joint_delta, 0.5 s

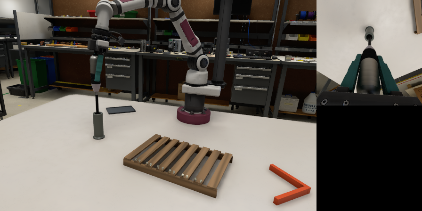R joints 43 29 77 -21 75 -21, 363 -337 253, 14 -13 -98, 68 73 0, 36. Camera 1126 136 428, -91 -27 -31, -29 96 3

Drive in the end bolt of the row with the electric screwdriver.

R412458530506521409490
